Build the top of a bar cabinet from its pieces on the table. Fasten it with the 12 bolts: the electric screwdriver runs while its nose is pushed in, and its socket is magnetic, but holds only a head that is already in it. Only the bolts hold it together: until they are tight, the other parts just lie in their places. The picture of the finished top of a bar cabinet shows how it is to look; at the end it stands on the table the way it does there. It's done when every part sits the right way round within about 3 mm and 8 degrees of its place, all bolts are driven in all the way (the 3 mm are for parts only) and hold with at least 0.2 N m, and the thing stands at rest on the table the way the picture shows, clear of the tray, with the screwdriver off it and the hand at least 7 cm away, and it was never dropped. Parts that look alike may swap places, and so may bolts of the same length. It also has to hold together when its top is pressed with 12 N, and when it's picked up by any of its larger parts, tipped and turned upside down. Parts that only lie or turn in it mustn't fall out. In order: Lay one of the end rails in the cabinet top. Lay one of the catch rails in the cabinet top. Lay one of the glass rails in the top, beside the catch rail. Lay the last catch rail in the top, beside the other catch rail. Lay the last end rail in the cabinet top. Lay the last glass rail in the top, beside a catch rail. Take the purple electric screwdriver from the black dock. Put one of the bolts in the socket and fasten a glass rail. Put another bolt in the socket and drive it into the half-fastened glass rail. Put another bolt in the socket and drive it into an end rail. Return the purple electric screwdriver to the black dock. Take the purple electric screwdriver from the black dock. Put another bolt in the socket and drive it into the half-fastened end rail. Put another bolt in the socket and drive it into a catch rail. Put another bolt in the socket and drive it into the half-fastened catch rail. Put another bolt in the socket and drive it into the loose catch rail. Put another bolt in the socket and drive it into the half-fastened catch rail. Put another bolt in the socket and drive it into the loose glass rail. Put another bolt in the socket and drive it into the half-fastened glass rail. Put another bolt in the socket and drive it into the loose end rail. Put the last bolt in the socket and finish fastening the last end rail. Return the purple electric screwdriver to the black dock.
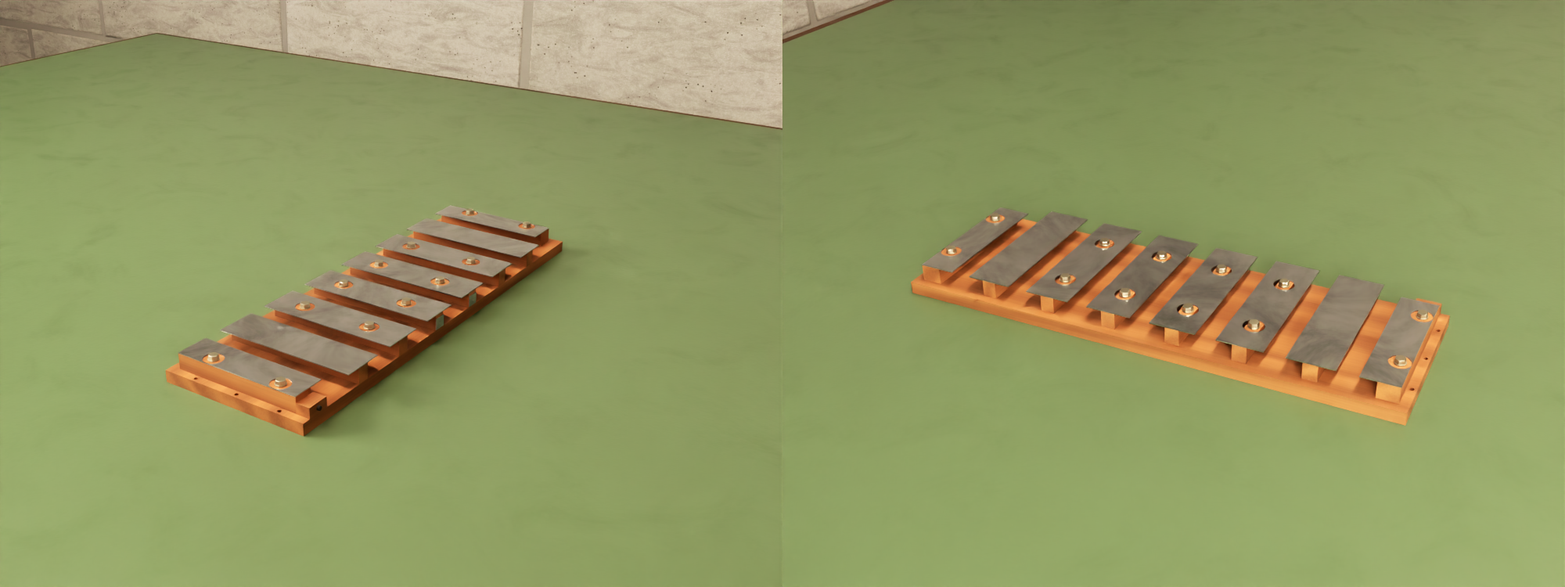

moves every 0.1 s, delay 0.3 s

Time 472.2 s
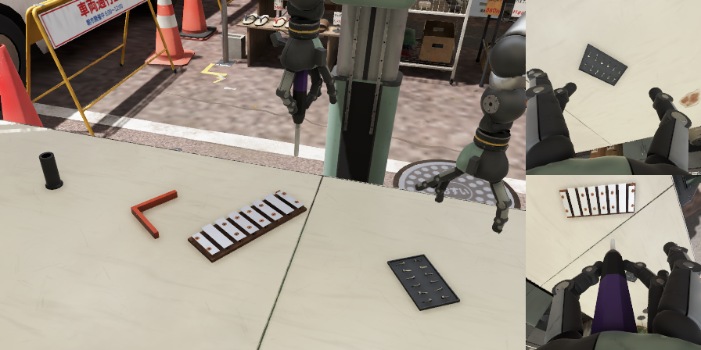C533 R519612484500600500575500566022t500479644i523577645m500519645r477578645e478518543 L604653448494600493566499425111t500565645i523404635m500437647r477397629e654543500

hold
hold
hold
hold
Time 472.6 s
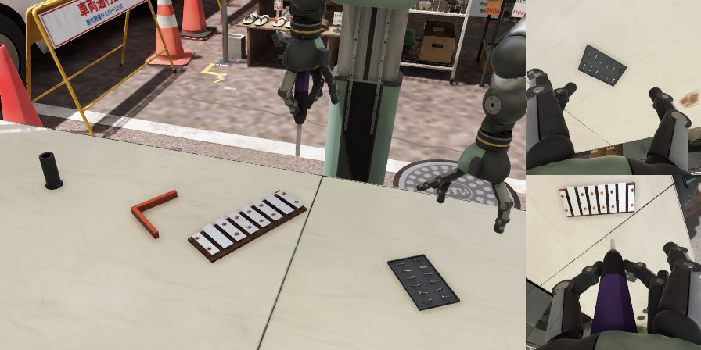C533 R519612484500600500575500566022t500479644i523577645m500519645r477578645e479518543 L604653448494600493566499425111t500565645i523404635m500437647r477397629e654543500

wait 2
R500502502 L500503502
R500509502e502512498 L500509502e496512499
R499517502e502521499 L500517501e496521499
R499522501e502526499 L499523501e497527499
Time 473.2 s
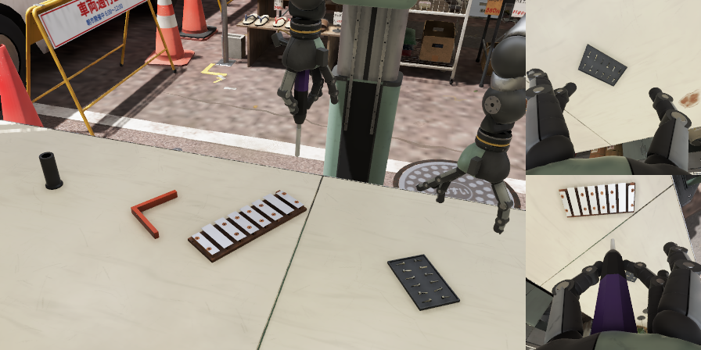C533 R519613484500600500575500566022t500479644i523577645m500519645r477578645e479518543 L604654448494600493566499425111t500565645i523404635m500437647r477397629e654543500

R499525501e503528499 L499526501e497529499
R500529502e503532499 L500529502e497532499
R500529502e503533500 L500529501e497532499
R500529502e504533501 L500529502e497532499
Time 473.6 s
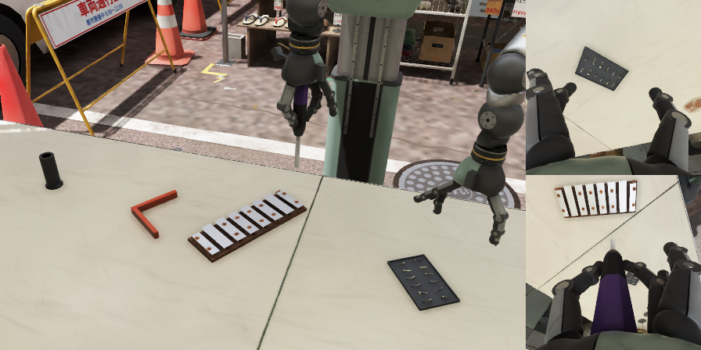C533 R519623484500600500575500566022t500479644i523577645m500519645r477578645e478529542 L604664448494600493566499425111t500565645i523404635m500437647r477397629e654554500

R500525502e504529502 L499525501e497529499
R500520502e505525502 L500521501e497524499
R500515502e505519503 L500516502
R500507501e505511502 L499507502
